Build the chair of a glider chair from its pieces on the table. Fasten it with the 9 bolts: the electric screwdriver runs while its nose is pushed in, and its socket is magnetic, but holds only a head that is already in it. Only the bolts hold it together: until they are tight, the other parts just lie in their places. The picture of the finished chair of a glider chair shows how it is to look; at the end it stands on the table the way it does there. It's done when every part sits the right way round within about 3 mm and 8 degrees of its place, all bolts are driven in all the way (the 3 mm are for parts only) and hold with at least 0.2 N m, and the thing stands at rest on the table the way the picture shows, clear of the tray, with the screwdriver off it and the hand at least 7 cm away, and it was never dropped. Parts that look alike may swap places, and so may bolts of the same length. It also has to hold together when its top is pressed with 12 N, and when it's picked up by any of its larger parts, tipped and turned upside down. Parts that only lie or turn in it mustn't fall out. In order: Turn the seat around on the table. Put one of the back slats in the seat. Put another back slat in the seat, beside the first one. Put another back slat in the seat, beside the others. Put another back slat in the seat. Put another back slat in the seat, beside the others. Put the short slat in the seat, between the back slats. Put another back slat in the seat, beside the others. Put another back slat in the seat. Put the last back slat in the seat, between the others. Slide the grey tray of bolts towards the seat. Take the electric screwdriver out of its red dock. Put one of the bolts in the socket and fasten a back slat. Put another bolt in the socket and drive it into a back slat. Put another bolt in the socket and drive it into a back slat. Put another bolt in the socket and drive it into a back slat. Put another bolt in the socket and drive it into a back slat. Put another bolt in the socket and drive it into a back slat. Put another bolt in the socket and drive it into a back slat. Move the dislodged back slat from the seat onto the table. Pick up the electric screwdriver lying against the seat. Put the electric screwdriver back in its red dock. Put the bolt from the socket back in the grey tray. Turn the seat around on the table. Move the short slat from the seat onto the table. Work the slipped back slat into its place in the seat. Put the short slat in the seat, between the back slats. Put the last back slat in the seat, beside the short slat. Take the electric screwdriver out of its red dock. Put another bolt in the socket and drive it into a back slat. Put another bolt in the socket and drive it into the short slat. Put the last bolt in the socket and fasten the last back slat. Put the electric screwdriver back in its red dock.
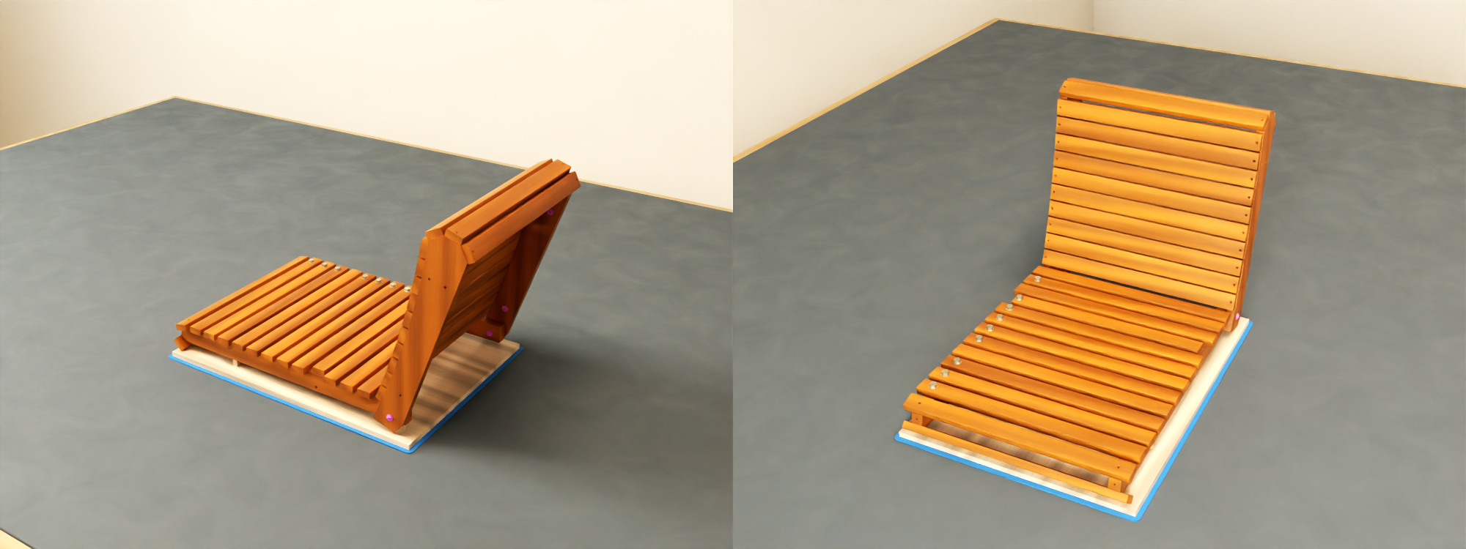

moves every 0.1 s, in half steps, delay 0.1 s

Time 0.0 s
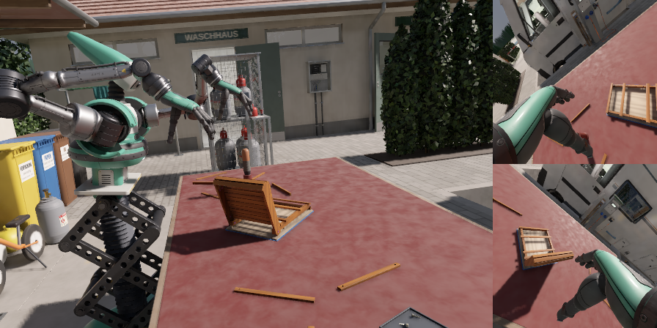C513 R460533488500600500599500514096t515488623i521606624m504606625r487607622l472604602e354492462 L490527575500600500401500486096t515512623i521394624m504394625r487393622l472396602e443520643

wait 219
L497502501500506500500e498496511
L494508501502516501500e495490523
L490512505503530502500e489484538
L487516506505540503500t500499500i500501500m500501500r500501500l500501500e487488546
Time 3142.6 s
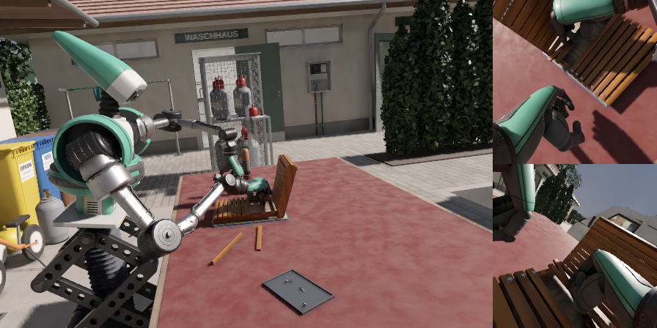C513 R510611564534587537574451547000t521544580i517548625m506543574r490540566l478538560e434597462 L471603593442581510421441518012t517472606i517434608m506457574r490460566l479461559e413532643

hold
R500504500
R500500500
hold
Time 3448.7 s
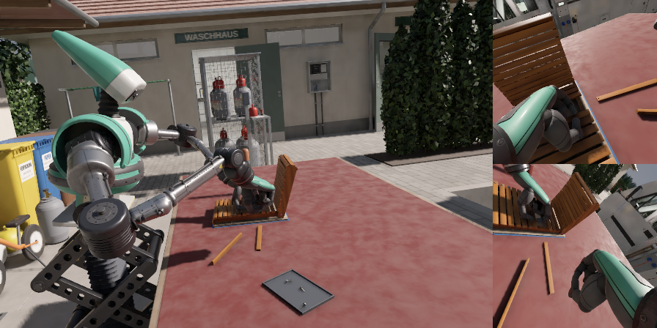C513 R503593481501600500568499573000t518541606i520549607m507545563r490543556l478542551e427564407 L494613539501592461400501498002t518466606i518443609m506455563r490457556l479459551e429549631

hold
hold
Lt500491496
hold
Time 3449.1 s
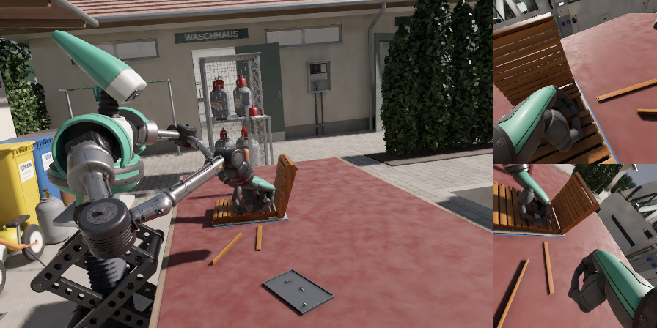C513 R503593481501600500568499573000t518541606i520549607m507545563r490543556l478542551e427564407 L494613539501592461400500498002t518466606i518443609m506455563r490457556l479459551e429549631

hold
Li502511493
hold
hold
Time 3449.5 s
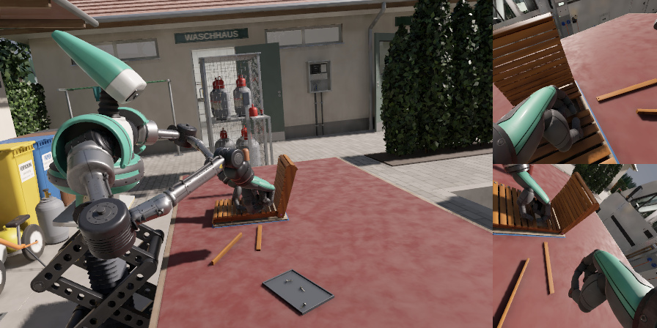C513 R503593481501600500568499573000t518541606i520549607m507545563r490543556l478542551e427564407 L494613539501592461400500498002t518466606i518443609m506455563r490457556l479459551e429549631

hold
hold
L506502499
hold
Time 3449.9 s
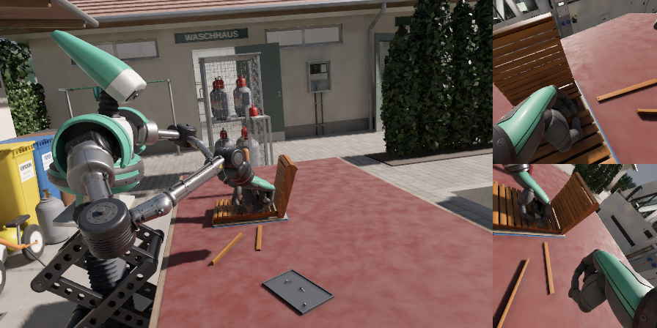C513 R503593481501600500568499573000t518541606i520549607m507545563r490543556l478542551e427564407 L494613539501592461400500498002t518466606i518443609m506455563r490457556l479459551e429549631

L507500500
hold
L506502499500500500500
L506502499
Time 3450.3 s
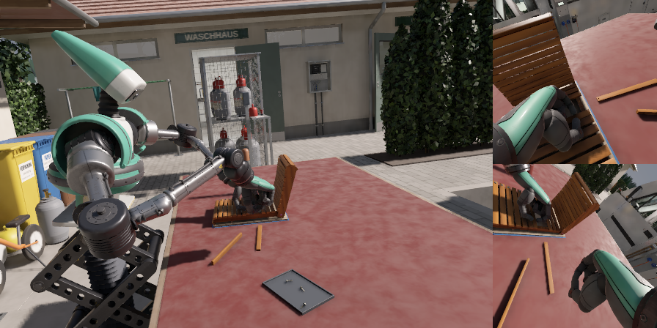C513 R503593481501600500568499573000t518541606i520549607m507545563r490543556l478542551e427564407 L495613539501592461400500498003t518467607i518444608m506455563r490457556l479459551e429549630

hold
hold
hold
hold
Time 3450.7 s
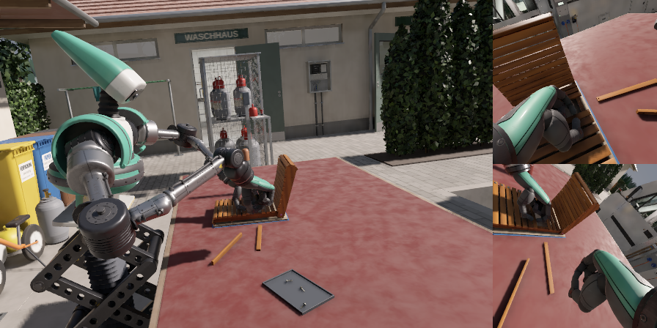C513 R503593481501600500568499573000t518541606i520549607m507545563r490543556l478542551e427564407 L495613539501592461400500498003t518467607i518444608m506455563r490457556l479459551e429549630

hold
hold
hold
hold
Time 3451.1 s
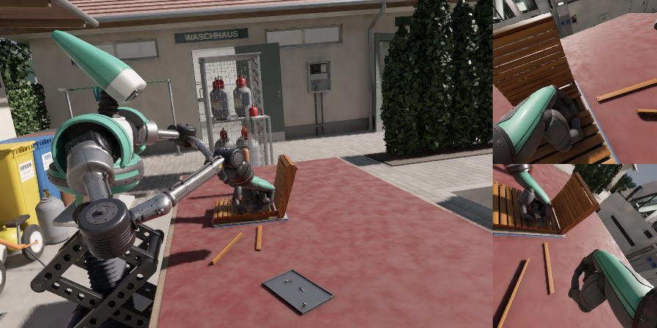C513 R503593481501600500568499573000t518541606i520549607m507545563r490543556l478542551e427564407 L495613539501592461400500498003t518467607i518444608m506455563r490457556l479459551e429549630

hold
hold
L507502500
hold
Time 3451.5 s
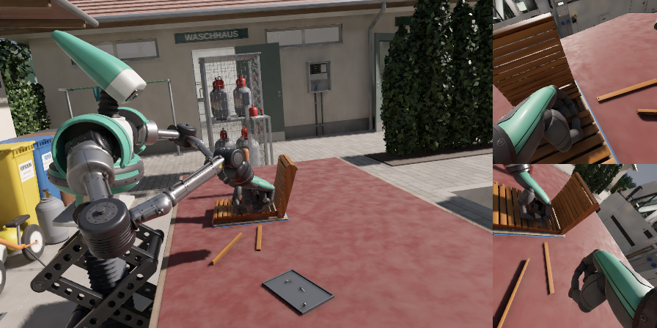C513 R503593481501600500568499573000t518541606i520549607m507545563r490543556l478542551e427564407 L495613539501592461400500498003t518467607i518444608m506455563r490457556l479459551e429549630

hold
hold
hold
L507502500
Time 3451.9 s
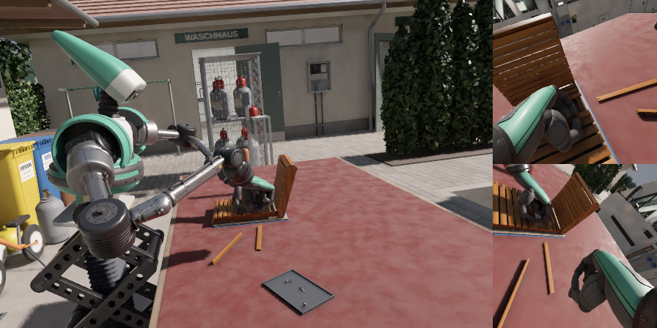C513 R503593481501600500568499573000t518541606i520549607m507545563r490543556l478542551e427564407 L495613539501592461400500498003t518467607i519444608m506455563r490457556l479459551e429549630

hold
hold
hold
hold
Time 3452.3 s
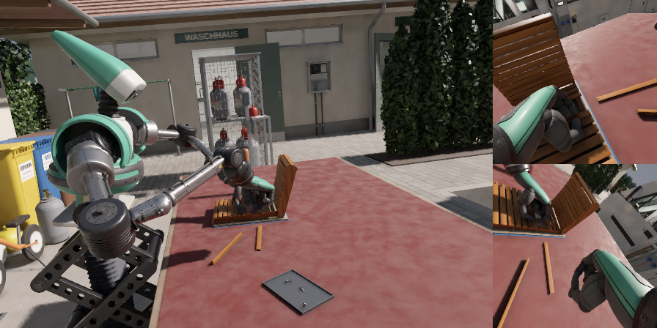C513 R503593481501600500568499573000t518541606i520549607m507545563r490543556l478542551e427564407 L495613539501592461400500498003t518467607i519444608m506455563r490457556l479459551e429549630

hold
hold
hold
hold
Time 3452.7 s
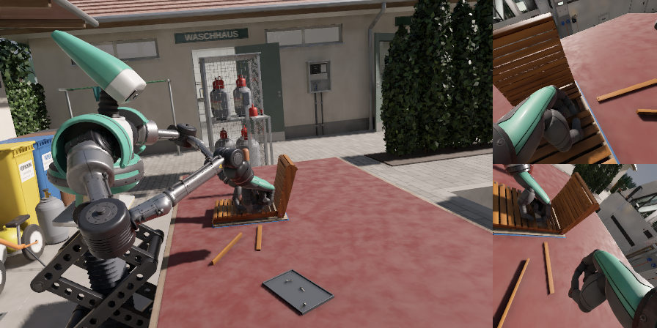C513 R503593481501600500568499573000t518541606i520549607m507545563r490543556l478542551e427564407 L495613539501592461400500498003t518467607i519444608m506455563r490457556l479459551e429549630

hold
L510502499
hold
hold
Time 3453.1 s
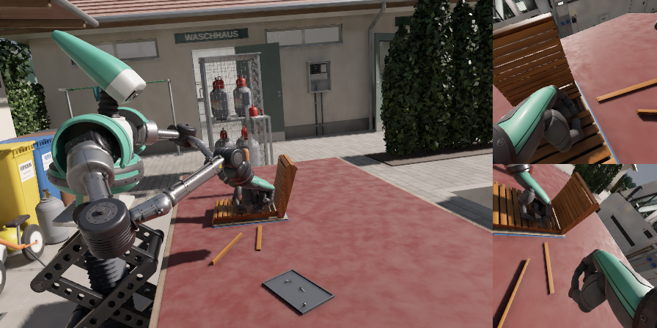C513 R503593481501600500568499573000t518541606i520549607m507545563r490543556l478542551e427564407 L495613539501592461400500498003t518467607i519444608m506455563r490457556l479459551e429549630

hold
hold
hold
hold
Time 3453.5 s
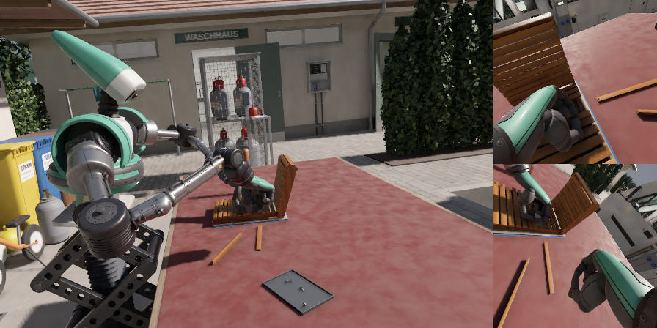C513 R503593481501600500568499573000t518541606i520549607m507545563r490543556l478542551e427564407 L495613539501592461400500498003t518468607i519444608m506455563r490457556l479459551e429549630

hold
hold
hold
hold
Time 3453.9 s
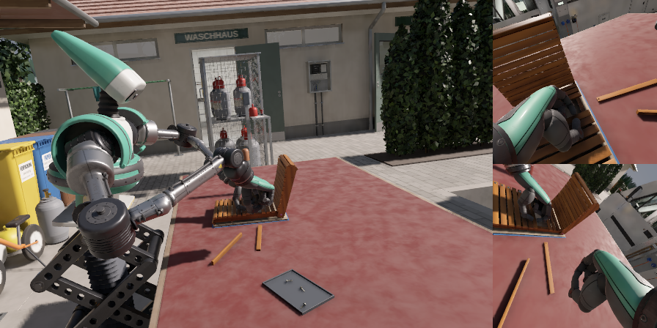C513 R503593481501600500568499573000t518541606i520549607m507545563r490543556l478542551e427564407 L495613539501592461400500498003t518468607i519444608m506455563r490457556l479459551e429549630

hold
hold
hold
L512502500
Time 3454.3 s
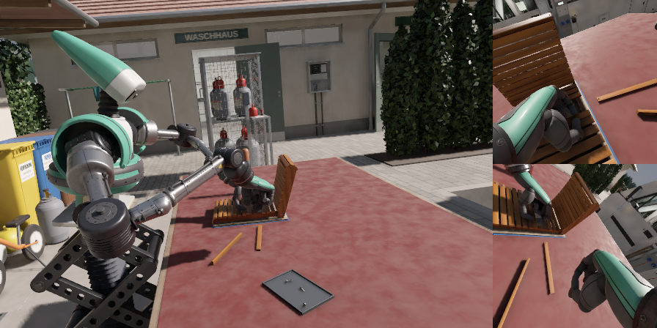C513 R503593481501600500568499573000t518541606i520549607m507545563r490543556l478542551e427564407 L495613539501592461400500498003t518468607i519444608m506455563r490457556l479459551e429549630

hold
hold
Lt501489494i500500501
hold
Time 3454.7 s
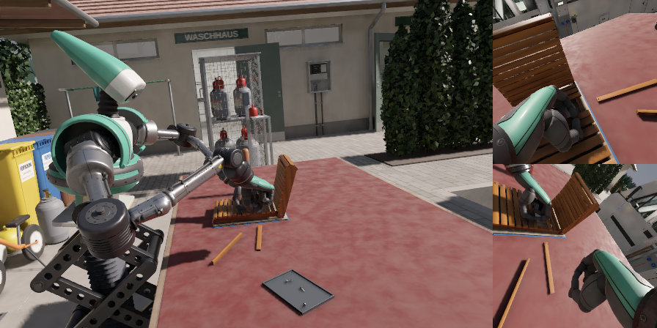C513 R502593481501600500568499573000t518541606i520549607m507545563r490543556l478542551e427564407 L495612539501592461400500498000t517467607i521453602m506455562r490457556l479459551e429549630

L503502499500500500500
Lt501491496i500503499
Rt500504498
Li501505499
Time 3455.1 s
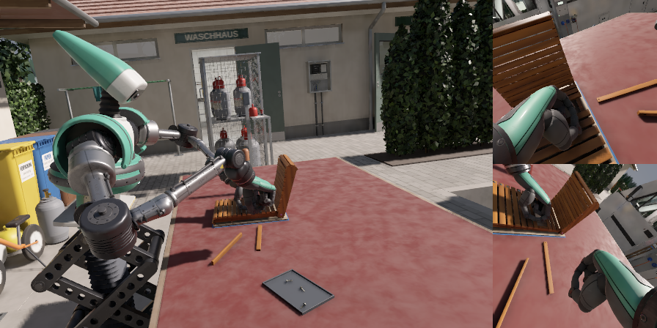C513 R503593481501600500568499573000t518541606i520549607m507545563r490543556l478542551e427564407 L495613539501592461400500498000t518460604i520450605m506455562r490457555l479459551e429549630

Lt501493497
Li501506498
Lt501492496i500506497
Lt501491496i500507497
